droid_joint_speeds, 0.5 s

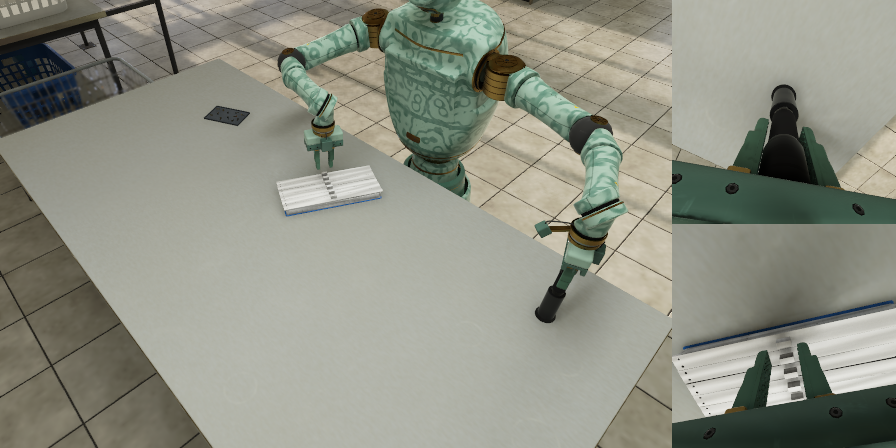R joints 91 25 -85 100 -138 112 155, 498 -78 72, 0 0 -100, -89 46 0, 30. L joints 96 78 -76 56 124 -117 -53, 451 676 147, -1 0 -100, -94 -35 1, 34. Torso joints 223. Base. Camera 1272 824 965, -48 -53 -70, -73 68 -1

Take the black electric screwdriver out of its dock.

[0.00, 0.00, 0.00, 0.00, 0.00, 0.00, 0.00, 0.73, 0.34, -0.10, 0.10, -0.14, 0.14, -0.61, 0.29, 0.78, 0.000, 0.000, 0.000, 0.000]
